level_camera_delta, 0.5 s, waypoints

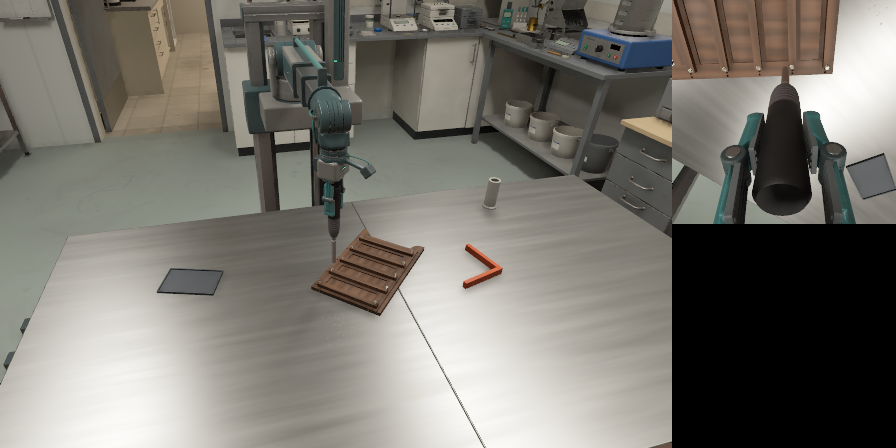R -3 560 938, 0 100 0, -49 0 -87, 31. Base. Camera 773, 0 55 84, 100 0 0

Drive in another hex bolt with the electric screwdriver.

R497500490500500500469 B500500500
